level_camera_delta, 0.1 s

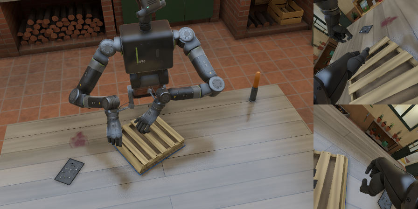R -245 1264 1069, 0 100 0, 16 0 -99, 8, tips 17 30 106, 18 61 108, 6 43 75, -10 40 67, -21 39 60. L -103 1304 1207, 0 100 1, 80 -1 60, 0, tips 64 -95 80, 23 -81 105, 5 -84 111, -13 -78 106, -31 -68 91. Base. Camera 1415, -3 68 73, 100 4 0

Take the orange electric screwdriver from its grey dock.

R501499501500500500499t500496499i501496498m500500499r500500500l500500499 L501500501500500500500i500501500m500500500r500500500l499500500 B485515500
